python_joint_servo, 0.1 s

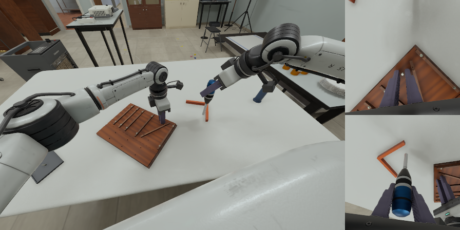R joints 98 83 -89 129 -99 67 -151, 461 -299 186, 51 18 -84, -33 94 0, 37. L joints 82 -11 -90 53 83 -86 157, 496 -98 34, 0 0 -100, -100 -5 0, 14. Torso joints 294. Base. Head -20 50. Camera 143 -26 498, 60 -22 -77, -34 -94 0
right.servo_j([1.711, 1.448, -1.552, 2.247, -1.730, 1.173, -2.630])
right.gripper.move(0.037)
left.servo_j([1.428, -0.189, -1.578, 0.928, 1.443, -1.498, 2.740])
left.gripper.move(0.014)
torso.move(0.294)
base.move(0.000, 0.000, 0.000)
head.move(-0.348, 0.874)

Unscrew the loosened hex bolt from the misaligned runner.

right.servo_j([1.712, 1.448, -1.550, 2.248, -1.728, 1.175, -2.630])
right.gripper.move(0.027)
left.servo_j([1.425, -0.190, -1.573, 0.927, 1.439, -1.500, 2.439])
